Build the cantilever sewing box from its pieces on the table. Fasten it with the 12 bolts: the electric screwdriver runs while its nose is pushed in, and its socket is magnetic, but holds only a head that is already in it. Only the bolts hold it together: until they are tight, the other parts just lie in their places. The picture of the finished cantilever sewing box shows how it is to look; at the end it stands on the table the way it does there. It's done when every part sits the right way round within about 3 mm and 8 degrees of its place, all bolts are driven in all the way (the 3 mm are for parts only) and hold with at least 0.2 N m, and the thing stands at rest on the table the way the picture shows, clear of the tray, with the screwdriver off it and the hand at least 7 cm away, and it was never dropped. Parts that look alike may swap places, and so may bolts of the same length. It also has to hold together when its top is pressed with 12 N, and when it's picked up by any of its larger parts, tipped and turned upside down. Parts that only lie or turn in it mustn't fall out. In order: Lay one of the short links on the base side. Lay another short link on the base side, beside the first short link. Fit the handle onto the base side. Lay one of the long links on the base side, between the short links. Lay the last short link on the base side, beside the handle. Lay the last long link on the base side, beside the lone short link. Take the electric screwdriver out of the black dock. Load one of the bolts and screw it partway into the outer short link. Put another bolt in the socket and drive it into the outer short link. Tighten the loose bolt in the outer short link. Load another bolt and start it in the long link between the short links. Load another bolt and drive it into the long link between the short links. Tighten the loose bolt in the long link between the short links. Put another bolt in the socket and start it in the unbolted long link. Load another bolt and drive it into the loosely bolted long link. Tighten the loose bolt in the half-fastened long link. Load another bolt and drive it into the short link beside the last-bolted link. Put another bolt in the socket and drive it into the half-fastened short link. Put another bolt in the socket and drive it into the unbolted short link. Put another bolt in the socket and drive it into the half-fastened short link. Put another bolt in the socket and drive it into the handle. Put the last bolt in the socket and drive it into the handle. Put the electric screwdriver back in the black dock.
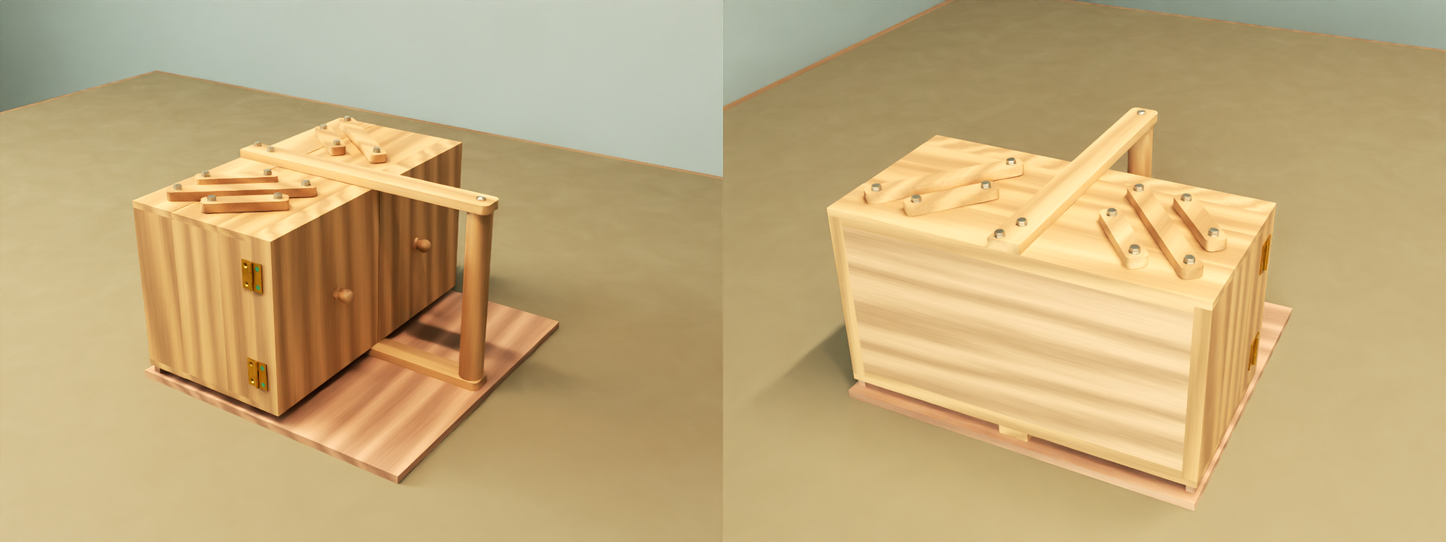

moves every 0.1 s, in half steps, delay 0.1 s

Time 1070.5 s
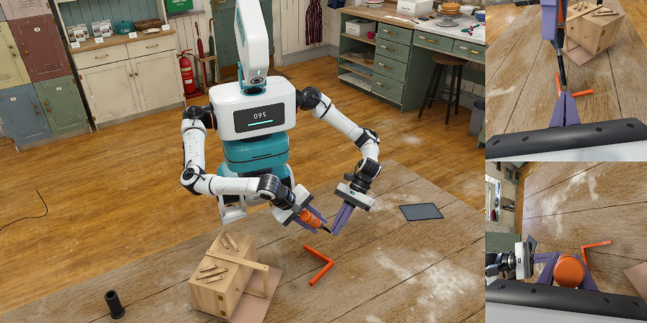C532 R550717486561577516429563469036e447683515 L563740500448573456436500576002e617707601

L492488497e492504488
L495490497
L497492497
L497494497
hold
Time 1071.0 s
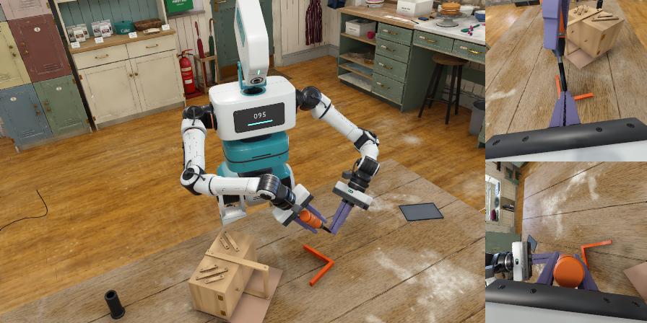C532 R550716486561577516429563469036e447683515 L562738499448574457436500577002e616708599

hold
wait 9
L496496498
L493492495
L491488492
L491486492
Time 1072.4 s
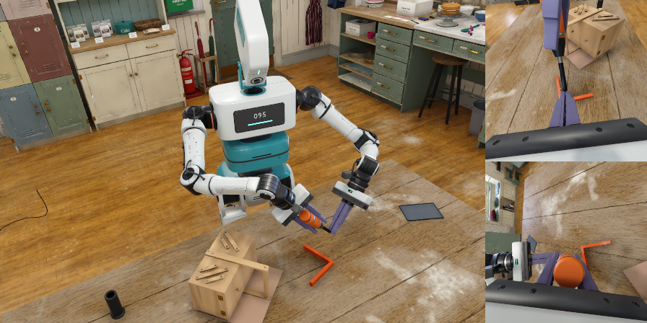C532 R549716486561578516429563469036e446682515 L561737499449574457436500576002e615708598

L495490497
L500498503
L502502506
hold
L500498500
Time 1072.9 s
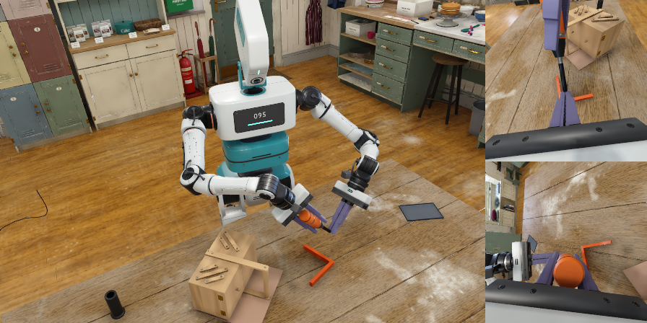C532 R550716486561577516429563469036e447683515 L561737499448574457436500576001e616708599

hold
hold
hold
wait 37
L499498499500500500519
hold
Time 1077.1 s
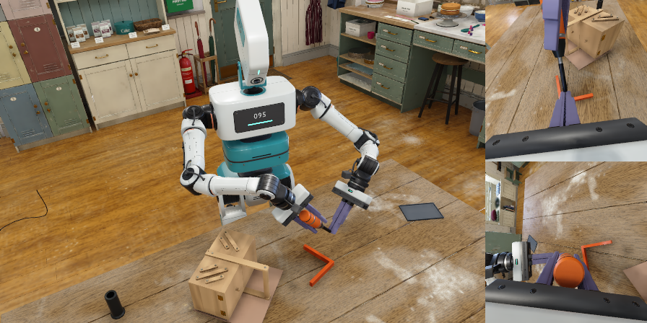C532 R550716486561577516429563469036e446683515 L561737499448574457436500577001e616708599

hold
L499498501
hold
hold
hold
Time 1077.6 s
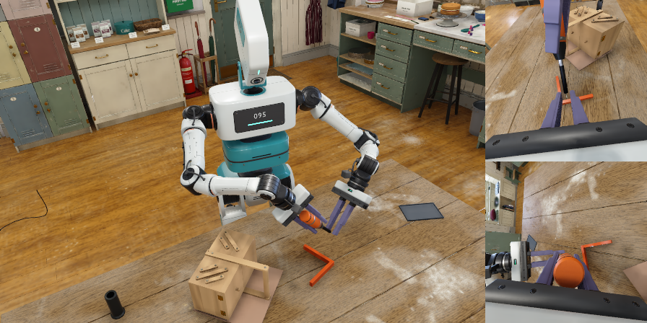C532 R550717487561578516429563469036e447683515 L561737499448574456436500577020e616708598

L512508511
L527514521
L538508531503502492500
L542494538511506482500
R487486498497500503500 L542480538514508474500
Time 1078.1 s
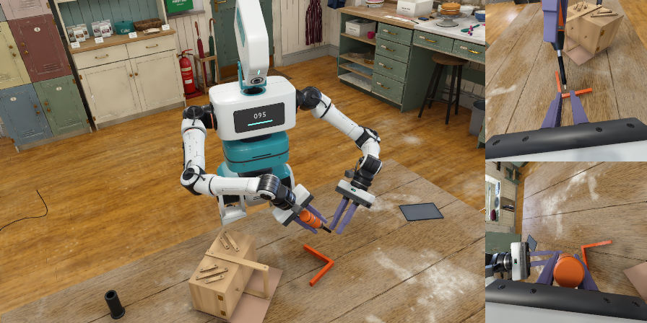C532 R550717487561577516429563469036e447683515 L567738504451577459436501577020e619704603

R473472497494500505500 L536472538517508471500
R455458495492500509500 L533466537519510470500
R438446494489500512500 L533462535520510469500
R423448491486502515500 L533462535520510469500
R411458491485500516500 L532462533522510470500
